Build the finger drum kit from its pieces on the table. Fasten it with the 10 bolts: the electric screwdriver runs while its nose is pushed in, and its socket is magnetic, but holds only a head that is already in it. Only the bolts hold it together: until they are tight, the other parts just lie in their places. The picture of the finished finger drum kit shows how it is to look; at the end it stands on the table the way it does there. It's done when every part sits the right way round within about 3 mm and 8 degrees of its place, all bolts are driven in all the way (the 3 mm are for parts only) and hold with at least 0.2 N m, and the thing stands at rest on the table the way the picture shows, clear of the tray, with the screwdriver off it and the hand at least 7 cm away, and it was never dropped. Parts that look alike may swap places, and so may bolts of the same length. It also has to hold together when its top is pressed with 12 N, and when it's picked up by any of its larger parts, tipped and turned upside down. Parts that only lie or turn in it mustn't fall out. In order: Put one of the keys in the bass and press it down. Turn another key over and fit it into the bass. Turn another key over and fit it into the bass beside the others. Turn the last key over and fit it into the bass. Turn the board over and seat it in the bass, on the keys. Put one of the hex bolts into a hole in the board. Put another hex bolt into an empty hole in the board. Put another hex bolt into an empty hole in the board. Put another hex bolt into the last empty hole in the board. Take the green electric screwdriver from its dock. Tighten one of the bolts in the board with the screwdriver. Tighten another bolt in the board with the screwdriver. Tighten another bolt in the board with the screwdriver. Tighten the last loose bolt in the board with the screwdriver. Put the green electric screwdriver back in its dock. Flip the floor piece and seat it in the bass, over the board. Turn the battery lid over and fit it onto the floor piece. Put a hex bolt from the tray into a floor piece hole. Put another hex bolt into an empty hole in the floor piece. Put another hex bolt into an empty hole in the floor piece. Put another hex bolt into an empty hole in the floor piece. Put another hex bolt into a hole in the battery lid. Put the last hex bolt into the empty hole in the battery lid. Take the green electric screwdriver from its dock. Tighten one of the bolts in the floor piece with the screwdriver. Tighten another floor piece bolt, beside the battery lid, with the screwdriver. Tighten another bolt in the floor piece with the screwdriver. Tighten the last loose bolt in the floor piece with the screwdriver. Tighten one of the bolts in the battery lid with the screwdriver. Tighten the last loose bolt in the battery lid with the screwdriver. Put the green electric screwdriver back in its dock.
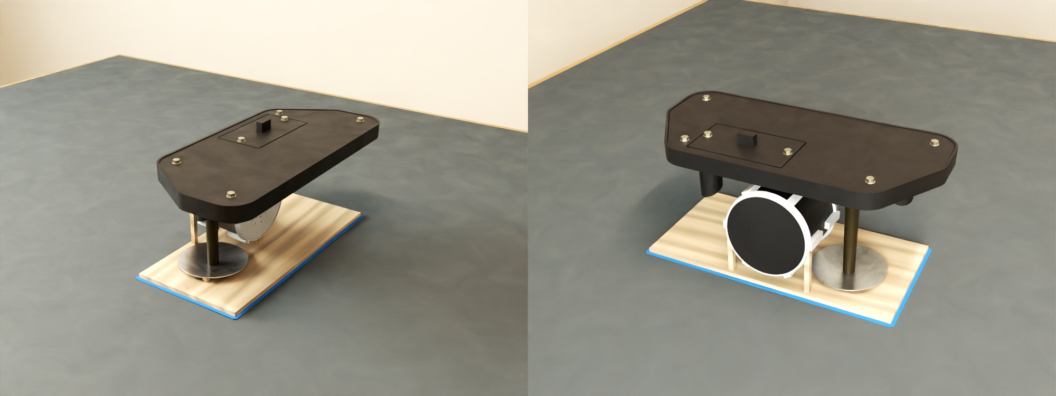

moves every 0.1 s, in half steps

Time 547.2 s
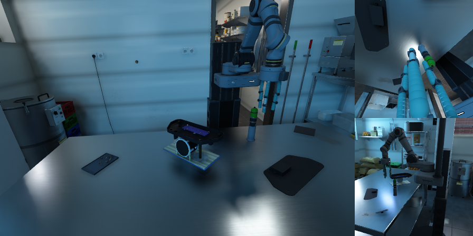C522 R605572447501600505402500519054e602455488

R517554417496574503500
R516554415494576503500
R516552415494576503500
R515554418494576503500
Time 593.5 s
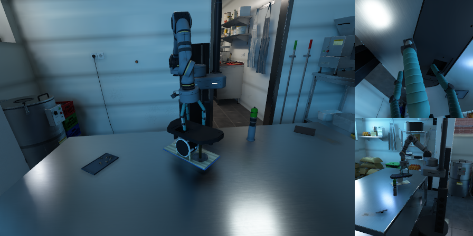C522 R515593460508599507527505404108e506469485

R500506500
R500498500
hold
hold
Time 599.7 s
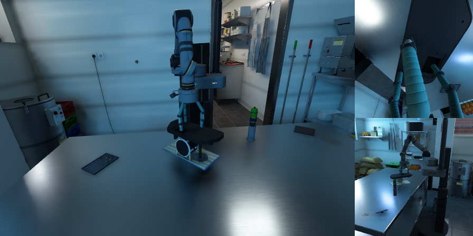C522 R511593457501600501527500404112e507467484

hold
hold
hold
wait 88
R500498500
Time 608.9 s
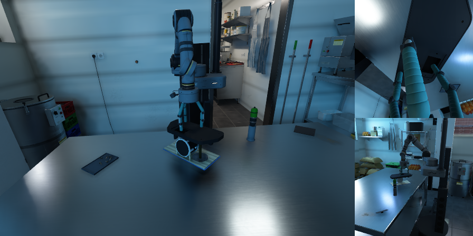C522 R511593457500600500527500404112e508467484

R500488500
R500476500
R500468500
R500466500
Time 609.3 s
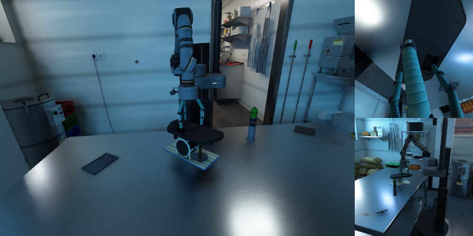C522 R511589457500600500527500404112e507464487

R500478500
hold
hold
hold
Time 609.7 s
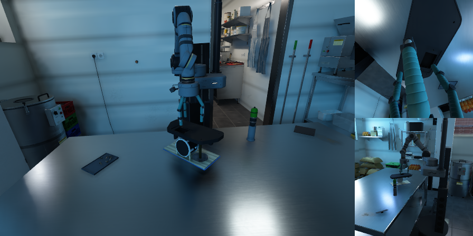C522 R511586457500600500527500404112e507463489

hold
B500502500
B500511500
B500526500
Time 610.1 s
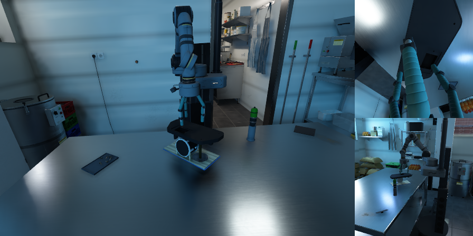C522 R513586457501600500527500404112e509463489

B500540500
B501548500
B501545500
B500534500
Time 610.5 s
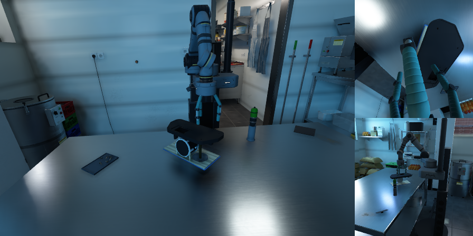C522 R534586457500600500527500404112e528463489

R494500501500500500500 B500517500
hold
hold
hold
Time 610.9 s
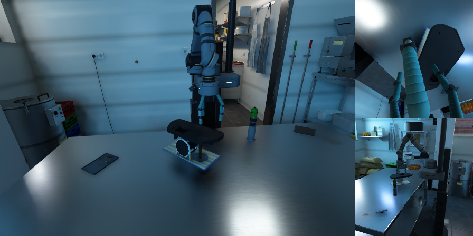C522 R535586457500600500527500404112e532463489

hold
hold
hold
hold
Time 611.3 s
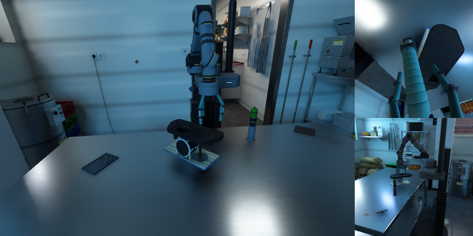C522 R535586457500600500527500404112e532463489

hold
hold
hold
hold
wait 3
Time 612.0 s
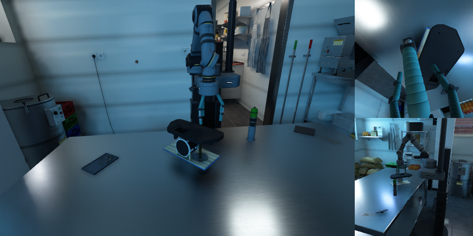C522 R535586457500600500527500404112e532463489

R500490500
R500472500
R511454502500502500500
R529442504500504500500
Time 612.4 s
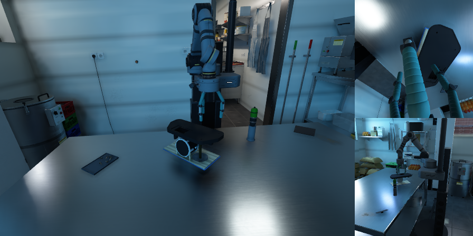C522 R536580457500600500526500403112e532459493

R554446508500504500500
R580464511502504500500
R596480512502504500500
R600490511500506500500
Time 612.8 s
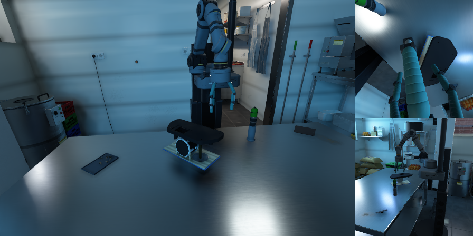C522 R552571459500600500523500403112e541455498

R600496513500506500500
R600500513502506500500
R602502511502506500500
R602504511500506498500
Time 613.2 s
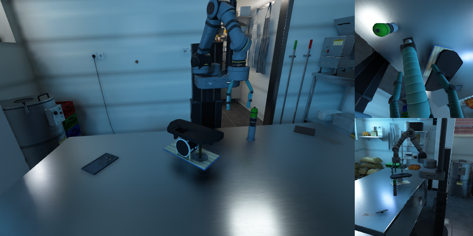C522 R574571462499600500518500402112e554455497

R598504514500506498500
R596504514500506498500
R598504514500506500500
R600504513500506500500
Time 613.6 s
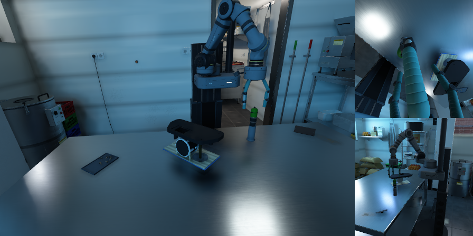C522 R596572465499600500513500401112e568457496

R600504513500508498500
R596504512500508498500
R596504512500506498471
R598506512500506498500
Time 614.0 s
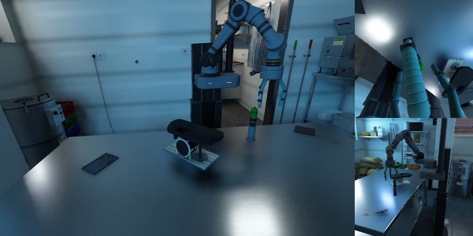C522 R617573468499600500507500400110e583460495

R600504513500506498500
R600502511500508498500
R602502511500508498500
R600504511500506500500
